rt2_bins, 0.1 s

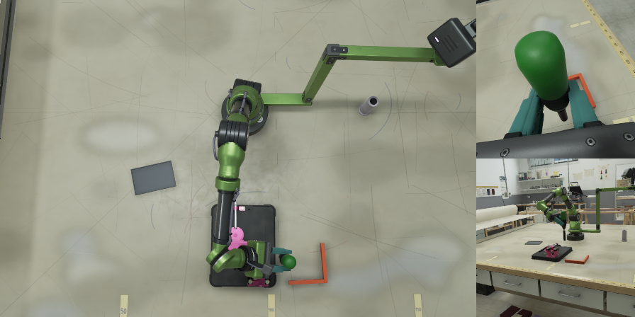R 506 108 246, 7 83 -56, 100 -9 0, 36. Camera 417 -34 1364, -18 1 -98, 0 100 1

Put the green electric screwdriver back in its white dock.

0 115 140 133 128 128 135 200
